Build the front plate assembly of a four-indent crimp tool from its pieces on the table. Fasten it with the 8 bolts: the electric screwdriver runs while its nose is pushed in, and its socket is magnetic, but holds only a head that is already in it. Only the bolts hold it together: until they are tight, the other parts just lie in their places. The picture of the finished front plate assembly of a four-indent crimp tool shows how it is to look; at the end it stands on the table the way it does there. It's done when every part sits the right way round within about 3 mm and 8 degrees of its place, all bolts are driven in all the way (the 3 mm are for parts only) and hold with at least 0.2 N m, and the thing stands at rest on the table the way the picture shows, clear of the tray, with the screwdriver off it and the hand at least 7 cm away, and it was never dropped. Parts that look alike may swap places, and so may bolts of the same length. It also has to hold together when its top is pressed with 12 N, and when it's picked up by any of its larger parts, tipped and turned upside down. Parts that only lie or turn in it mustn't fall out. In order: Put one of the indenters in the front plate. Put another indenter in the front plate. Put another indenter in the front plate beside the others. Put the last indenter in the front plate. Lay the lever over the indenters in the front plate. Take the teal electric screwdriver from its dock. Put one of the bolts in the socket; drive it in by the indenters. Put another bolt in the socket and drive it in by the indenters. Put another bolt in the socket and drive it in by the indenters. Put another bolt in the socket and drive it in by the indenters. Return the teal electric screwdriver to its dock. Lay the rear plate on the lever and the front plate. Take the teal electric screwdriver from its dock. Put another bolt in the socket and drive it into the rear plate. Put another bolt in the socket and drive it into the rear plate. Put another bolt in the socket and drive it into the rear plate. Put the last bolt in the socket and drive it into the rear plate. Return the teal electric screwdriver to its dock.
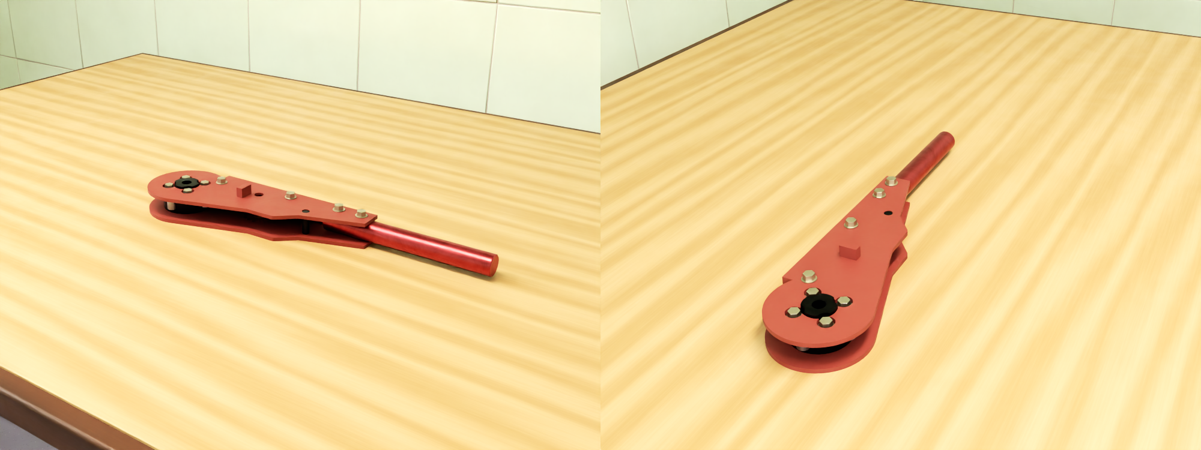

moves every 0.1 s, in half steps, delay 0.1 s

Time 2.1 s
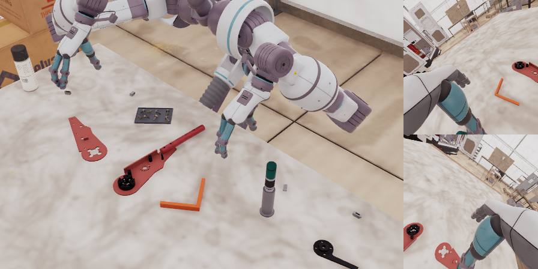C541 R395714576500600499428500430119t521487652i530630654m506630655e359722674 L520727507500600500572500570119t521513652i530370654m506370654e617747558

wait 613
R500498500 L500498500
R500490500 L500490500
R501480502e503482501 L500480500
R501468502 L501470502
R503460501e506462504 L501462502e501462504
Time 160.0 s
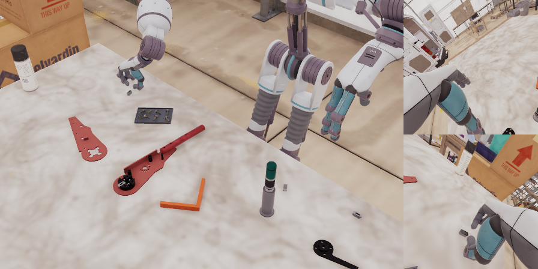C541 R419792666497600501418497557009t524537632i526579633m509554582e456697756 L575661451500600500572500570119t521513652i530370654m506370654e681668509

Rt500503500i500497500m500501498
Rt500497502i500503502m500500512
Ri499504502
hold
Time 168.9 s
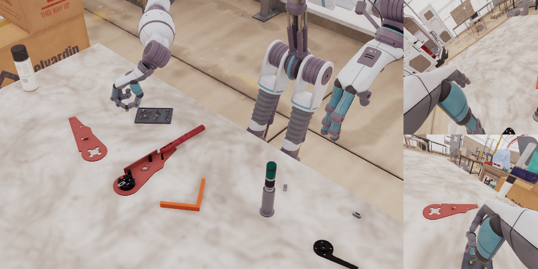C541 R421780607494597475401497514000t524543633i527570636m509556579e454721731 L575661451500600500572500570119t521514652i530370654m506370654e681667509

R512506395497472499500
R510502396497472499500
R508504397500472500500
R508502397498472501500
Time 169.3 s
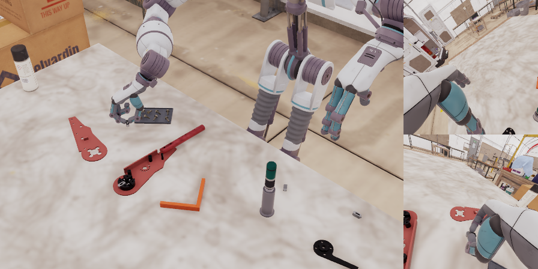C541 R424780586499597474400497494000t524543633i527570636m509556579e451728716 L575661451500600500572500570119t521513652i530370654m506370654e681667509

R510502396497472499500e487516426
R508502397497472499500t501505498
R507502395498472501500
R509504394498472501500e488508419
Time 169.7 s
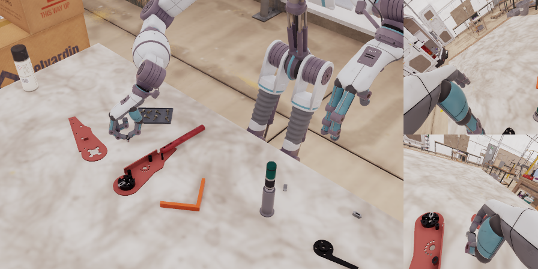C541 R426780564504597475403497474000t524543633i527570636m509556579e449731700 L575661451500600500572500570119t521513652i530370654m506370654e681667509

R511502393498472501500
R509500394497472499500
R510502396497472499500
R509504400497474499500e492494417
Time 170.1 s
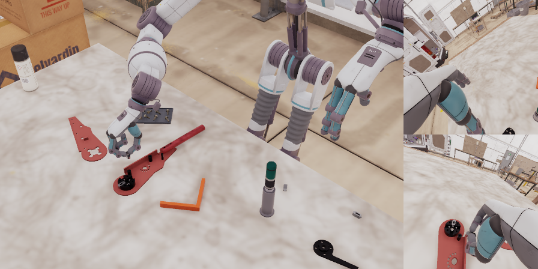C541 R428781543509597476411497455000t524543633i527570636m509556579e447731682 L575661451500600500572500570119t521513652i530370654m506370654e681667509

R508510409498478501500
R504526437498484501500
R502544467
R503548490499496498500
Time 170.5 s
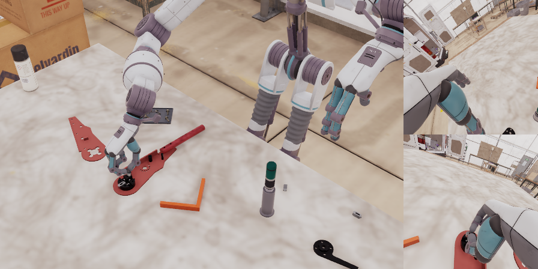C541 R430784526512597477418497443000t524543633i527570636m509556579e448731670 L575661450500600500572500570119t521513652i530370654m506370654e681667509

R502536499
R499518503
R501508502
hold
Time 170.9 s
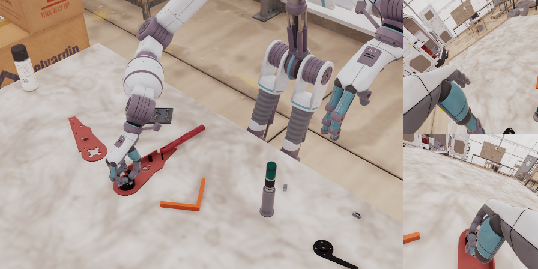C541 R430790526513597477419497442000t524543633i527570636m509556579e449733670 L575661451500600500572500570119t521513652i530370654m506370654e681668509

hold
hold
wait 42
R500502500499502498500
R496506500496504491500
